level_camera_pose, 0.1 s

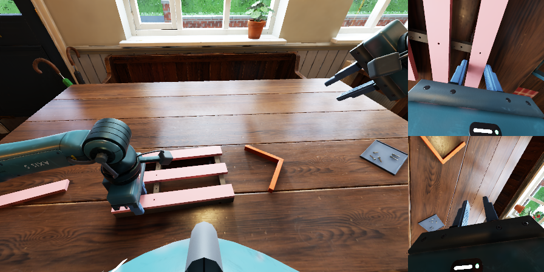R 298 161 337, -12 76 63, -61 -56 56, 32. L -162 398 196, -1 100 -1, 14 -1 -99, 40. Base. Head 0 42. Camera 437, 0 67 74, 100 0 0
R574540334488576563439444556032 L459600299499600499514499401040 B500500500 E500500

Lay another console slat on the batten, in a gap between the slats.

L459598299499600499514499401040 E500501
